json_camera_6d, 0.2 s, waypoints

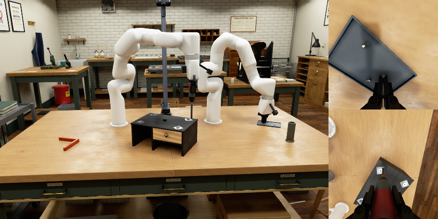R 149 -115 1359, 3 96 27, 8 27 -96, 36. L 684 68 1753, -1 94 33, -95 9 -29, 2. Camera 585, -1 -96 -27
{"right": {"position": [0.149, -0.115, 1.359], "rotation": [0.996, -0.052, 0.070, 0.081, 0.272, -0.959], "gripper": 0.036}, "left": {"position": [0.684, 0.068, 1.753], "rotation": [0.303, 0.321, -0.898, -0.953, 0.094, -0.288], "gripper": 0.002}}

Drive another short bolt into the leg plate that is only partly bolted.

{"right": {"position": [0.148, -0.115, 1.359], "rotation": [0.996, -0.053, 0.069, 0.081, 0.271, -0.959], "gripper": 0.000}, "left": {"position": [0.683, 0.069, 1.754], "rotation": [0.302, 0.321, -0.897, -0.953, 0.092, -0.288], "gripper": 0.000}}
